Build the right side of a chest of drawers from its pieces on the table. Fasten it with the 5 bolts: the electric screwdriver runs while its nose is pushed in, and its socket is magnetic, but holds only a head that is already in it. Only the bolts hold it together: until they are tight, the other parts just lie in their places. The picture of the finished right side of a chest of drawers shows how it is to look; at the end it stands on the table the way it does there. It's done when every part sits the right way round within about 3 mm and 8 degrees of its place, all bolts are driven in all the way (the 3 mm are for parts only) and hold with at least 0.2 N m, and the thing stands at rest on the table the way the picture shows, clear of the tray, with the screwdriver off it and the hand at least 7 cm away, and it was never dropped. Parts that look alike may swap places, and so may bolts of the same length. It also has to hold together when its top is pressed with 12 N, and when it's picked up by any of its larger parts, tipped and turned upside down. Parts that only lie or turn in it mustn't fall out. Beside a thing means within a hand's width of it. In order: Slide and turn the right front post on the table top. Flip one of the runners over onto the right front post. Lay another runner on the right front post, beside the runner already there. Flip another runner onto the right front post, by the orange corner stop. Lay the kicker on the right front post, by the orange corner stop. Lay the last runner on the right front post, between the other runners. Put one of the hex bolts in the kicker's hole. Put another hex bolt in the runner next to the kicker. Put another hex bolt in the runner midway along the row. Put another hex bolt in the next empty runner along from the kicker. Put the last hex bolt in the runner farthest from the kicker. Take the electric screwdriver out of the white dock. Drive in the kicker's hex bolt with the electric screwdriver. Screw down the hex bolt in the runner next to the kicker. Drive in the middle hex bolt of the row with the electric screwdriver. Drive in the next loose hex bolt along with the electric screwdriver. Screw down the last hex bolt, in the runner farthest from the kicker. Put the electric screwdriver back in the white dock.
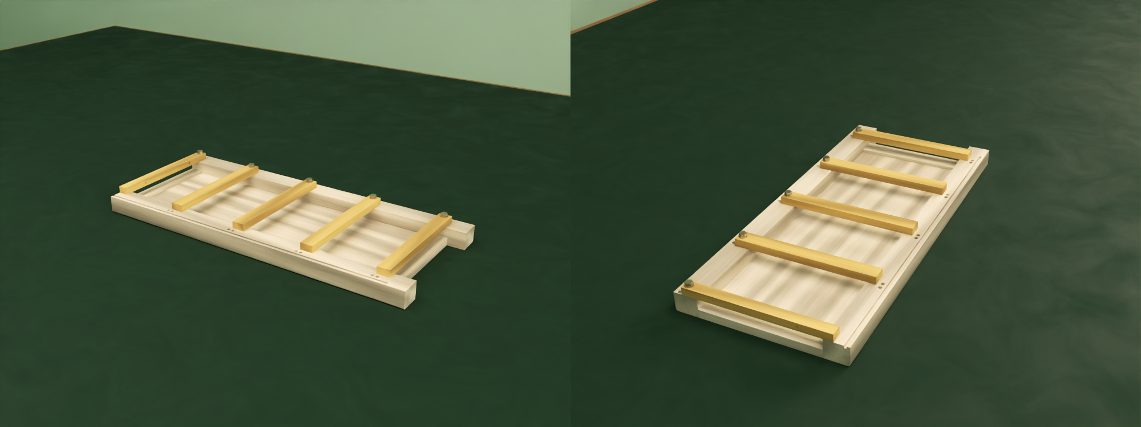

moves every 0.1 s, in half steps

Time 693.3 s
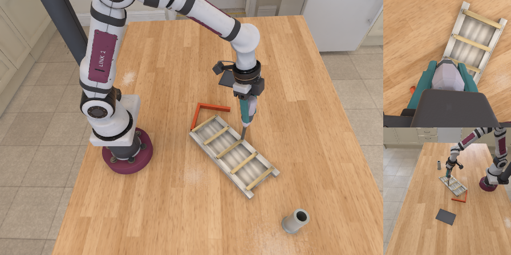C555 R536642356517598488439501421033

R498496502
R498494502
R500490500
R500482500
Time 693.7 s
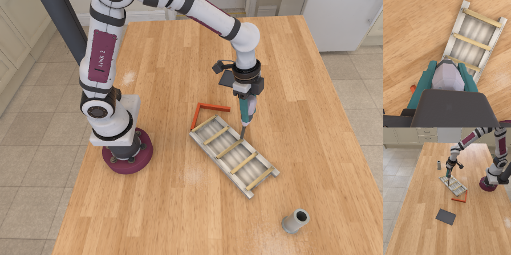C555 R536641357517598489439501421033

R500474500
R500470500
R502470500
hold
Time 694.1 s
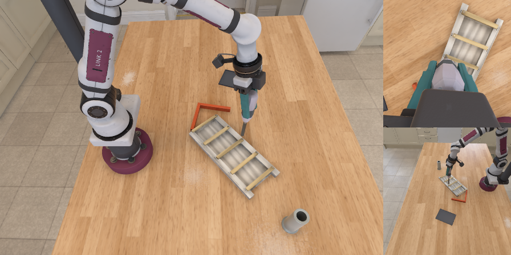C555 R536637357517598489439501421033

R500492500
hold
hold
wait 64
R502502500
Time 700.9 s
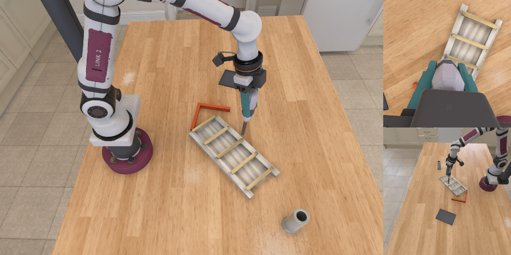C555 R536635357517598489439501421033

R506508496
R510514492
R510516492
R508516492
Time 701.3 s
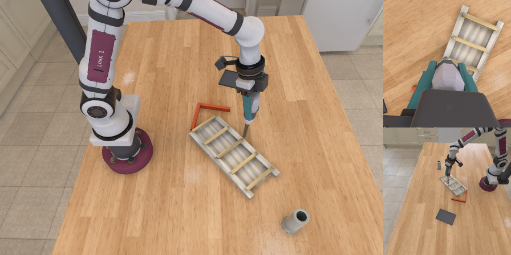C555 R538638355517598489439501421033

R508514492
R506512494
R502508498
R500506500
